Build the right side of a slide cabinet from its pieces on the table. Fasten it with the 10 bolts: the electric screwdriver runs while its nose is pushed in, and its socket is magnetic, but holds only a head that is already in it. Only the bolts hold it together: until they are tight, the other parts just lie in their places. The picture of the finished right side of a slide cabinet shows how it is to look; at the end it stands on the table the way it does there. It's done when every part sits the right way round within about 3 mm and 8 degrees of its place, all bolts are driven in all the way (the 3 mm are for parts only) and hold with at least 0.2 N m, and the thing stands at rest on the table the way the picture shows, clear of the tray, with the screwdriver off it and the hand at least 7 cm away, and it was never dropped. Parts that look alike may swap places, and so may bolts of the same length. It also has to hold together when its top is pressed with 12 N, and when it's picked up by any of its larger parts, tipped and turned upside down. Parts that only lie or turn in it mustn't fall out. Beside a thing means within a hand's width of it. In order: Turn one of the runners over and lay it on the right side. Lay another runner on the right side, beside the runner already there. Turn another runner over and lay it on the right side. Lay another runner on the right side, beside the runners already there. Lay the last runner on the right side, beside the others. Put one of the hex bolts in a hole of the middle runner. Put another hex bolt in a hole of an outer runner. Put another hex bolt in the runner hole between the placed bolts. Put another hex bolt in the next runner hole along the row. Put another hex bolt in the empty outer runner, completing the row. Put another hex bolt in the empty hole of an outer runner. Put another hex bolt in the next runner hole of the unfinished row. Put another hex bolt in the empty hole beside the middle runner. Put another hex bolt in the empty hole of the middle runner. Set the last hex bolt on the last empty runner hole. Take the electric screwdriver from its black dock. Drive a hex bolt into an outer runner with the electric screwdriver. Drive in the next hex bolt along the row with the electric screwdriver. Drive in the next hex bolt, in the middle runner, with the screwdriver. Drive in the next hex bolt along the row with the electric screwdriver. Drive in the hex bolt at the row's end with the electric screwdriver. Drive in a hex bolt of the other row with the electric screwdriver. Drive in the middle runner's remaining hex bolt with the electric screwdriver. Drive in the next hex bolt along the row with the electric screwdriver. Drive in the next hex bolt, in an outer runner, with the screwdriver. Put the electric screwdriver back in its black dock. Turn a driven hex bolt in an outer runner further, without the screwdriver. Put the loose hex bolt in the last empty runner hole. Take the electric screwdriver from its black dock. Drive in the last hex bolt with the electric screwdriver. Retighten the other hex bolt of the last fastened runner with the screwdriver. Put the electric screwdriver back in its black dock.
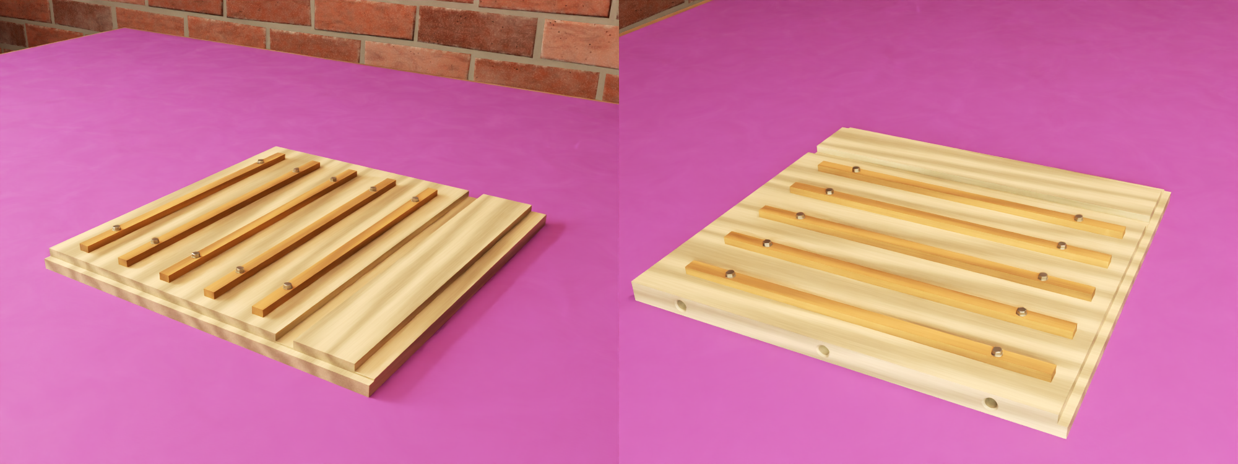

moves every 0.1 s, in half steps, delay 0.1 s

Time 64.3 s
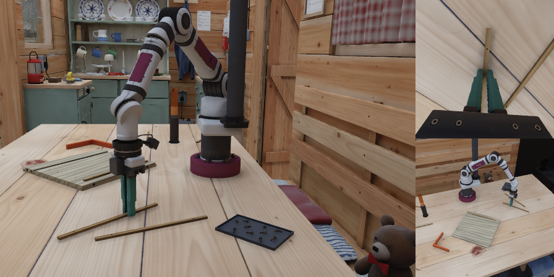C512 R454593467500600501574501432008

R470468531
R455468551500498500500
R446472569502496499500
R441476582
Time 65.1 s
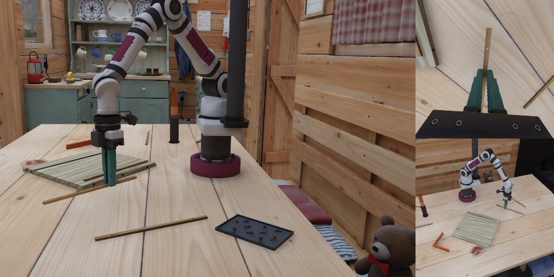C512 R436583490501600500576499435008

R463486596503494501500
R469488600
R474492602503496501500
R478496602503496501500
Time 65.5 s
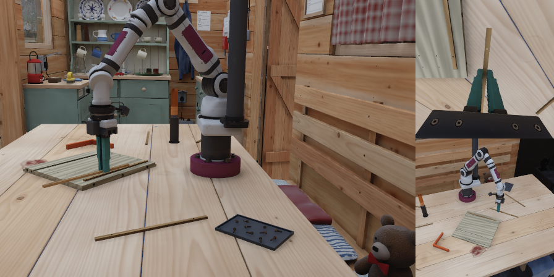C512 R428579509501600499578499438008

R485500601504494500500
R490504603
R500508606503496501500
R506512605503496501500
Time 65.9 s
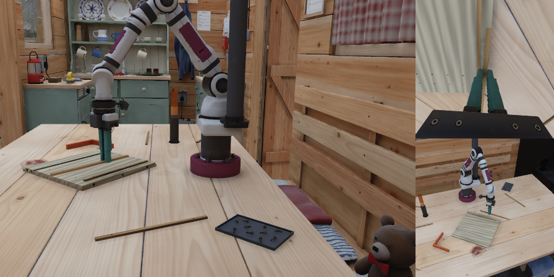C512 R425579530501600500580499441008

R512516602503494501500
R514518593
R513520573504496500500
R511522552
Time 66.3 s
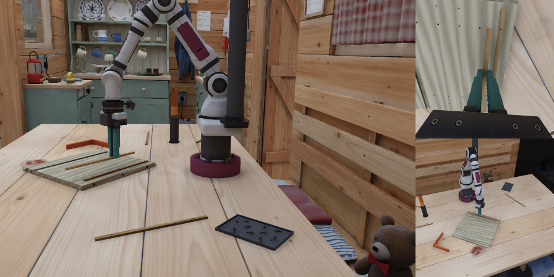C512 R427583553500600499582500443008

R508522532
R502518514
R498510505
R498504501
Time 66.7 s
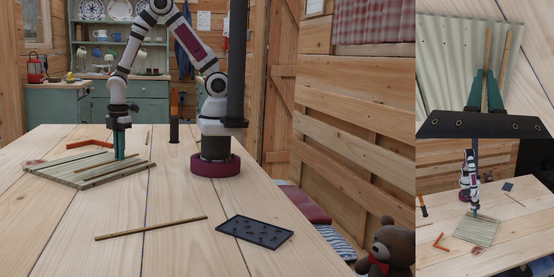C512 R428586558500600501583500444008

hold
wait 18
R500502500
R500506500
R500510500
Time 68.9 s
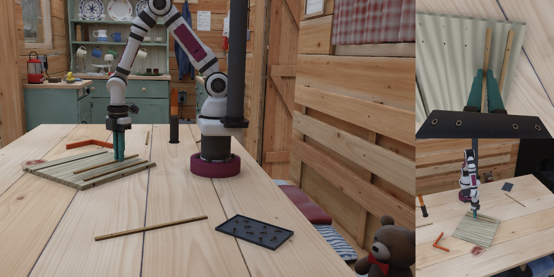C512 R428587558500600501583501444008

R500512500499500498500
R500512500
R501510502
R501506502
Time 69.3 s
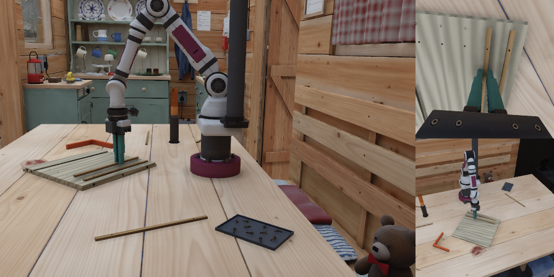C512 R428589558501600501583500444008

R500502500500500500514
R500500500502500499511
hold
hold
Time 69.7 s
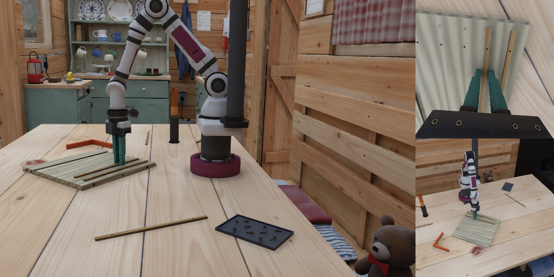C512 R428590559501600501583500444022

hold
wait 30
R500496500
R497488503500502500525
R493478514500510500500
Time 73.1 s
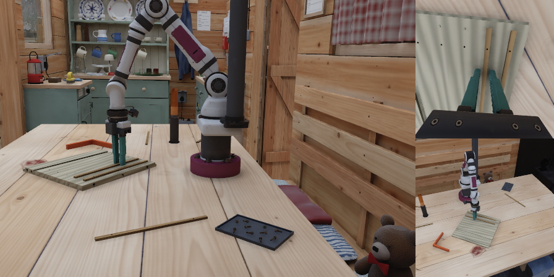C512 R428590559501600501583500444019

R486468528499518498500
R480460547499530498500
R472456563501538497500
R469456578500544496500
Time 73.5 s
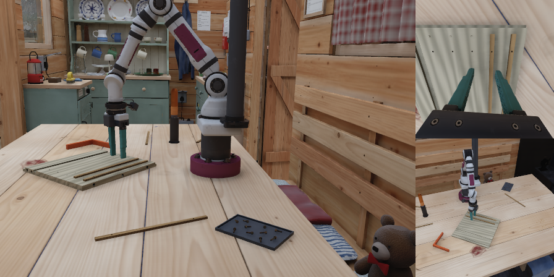C512 R425584564502600500575499434044

R468456585500548496500
R473460589500548496500
R478462591503546497500
R486464594503546497500
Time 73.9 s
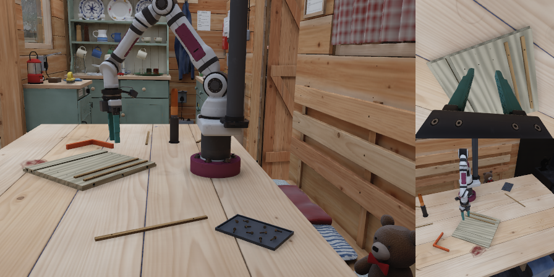C512 R419574581505600498550496413044

R489464597501546497500
R494470597501546497500
R500476597501544497500
R504478599502544499500
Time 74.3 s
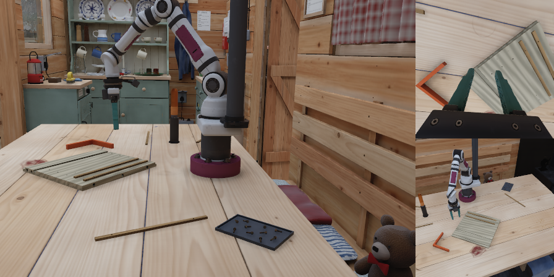C512 R417567600506600496519495402044

R509480601502544499500
R515482601502544499500
R522486597501544497500
R530488594501544497500
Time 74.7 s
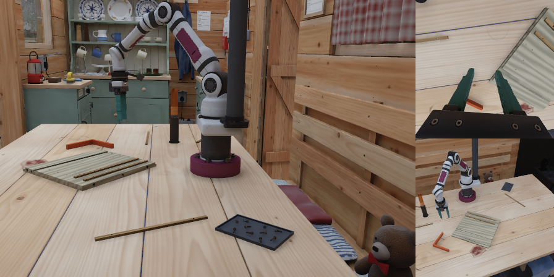C512 R419563621505600494487494401044

R534490594502544499500
R540492594502544499500
R545494594502544499500
R550498591504544498500
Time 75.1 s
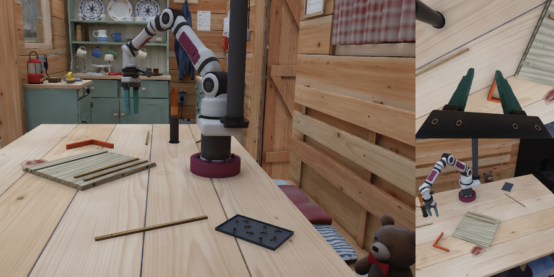C512 R425560640504600492457494410044

R557500586504544498500
R565504580502544499500
R572504575502546499500
R575506569504546498500
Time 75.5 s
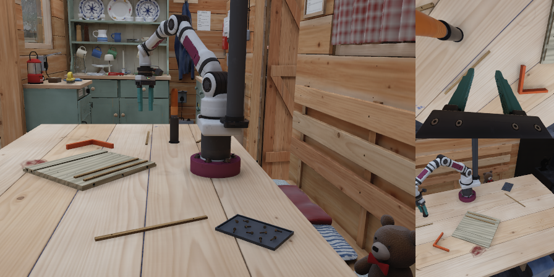C512 R437560658501600491431495428044

R577508564504546498500
R580512560504546498500
R583514552503546497500
R588516543503546497500
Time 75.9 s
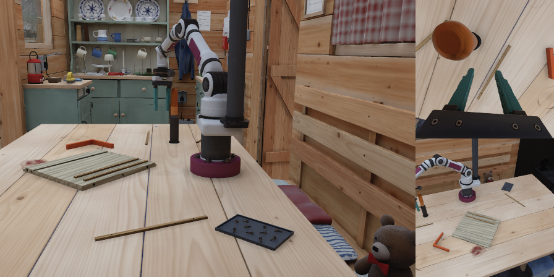C512 R453561671499600492411495454044

R591520535503546497500
R593522530505548498500
R594526523505548496500
R593528517505548496500
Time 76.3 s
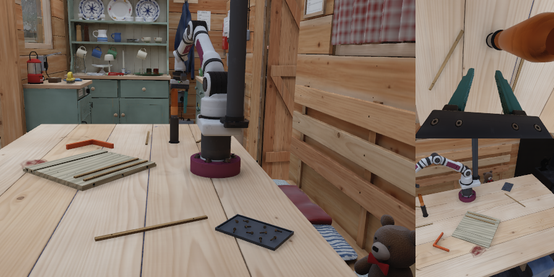C512 R474566679498600495400497491044

R592532509505548496500
R582530498505544496500
R569526493503536497500
R549520493501526497500
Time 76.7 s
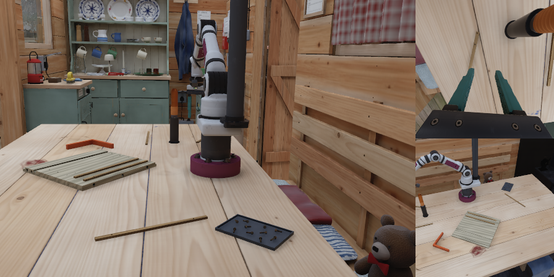C512 R490571681499600498402499520044

R531514495501516497500
R515508495501508497500
hold
R500500500
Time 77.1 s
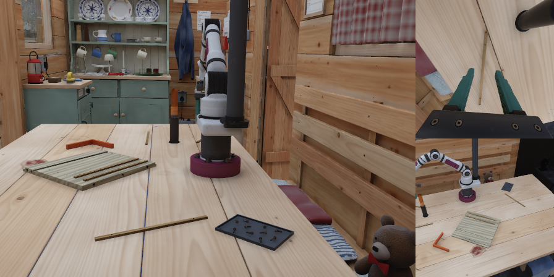C512 R497575679500600499406500534044

hold
hold
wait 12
R500504500500500500476
R500514500
